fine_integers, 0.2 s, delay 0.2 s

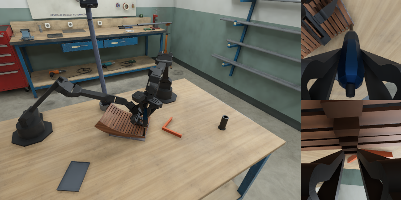R 349 147 51, 45 54 -71, -77 64 0, 17. L 422 95 192, 4 -24 -97, 96 29 -3, 27. Camera 1048 -253 751, -72 43 -54, 49 87 4
34858,14730,5112,-10204,21737,4141,1683,42248,9546,19247,17630,23760,-2546,2733

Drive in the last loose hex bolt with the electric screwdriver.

34860,14727,5111,-10203,21726,4156,682,41999,8928,19154,17804,23823,-1945,1733
